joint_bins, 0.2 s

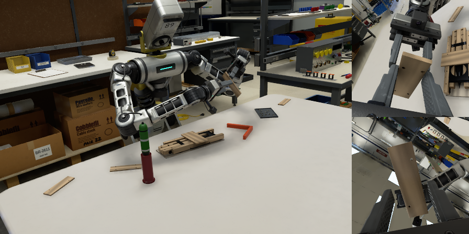R joints 54 27 -60 106 -62 30 82, 411 108 1011, 1 100 1, -70 2 -72, 49. L joints 22 45 6 129 100 -75 110, 388 154 1034, 35 -87 -35, -71 0 -71, 35. Torso joints 326. Base. Camera 1396 -961 1398, -74 58 -34, 63 77 -7

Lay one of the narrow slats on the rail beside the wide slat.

126 122 124 128 121 114 128 114 128 128 128 128 128 128 128 0 128 128 128 128
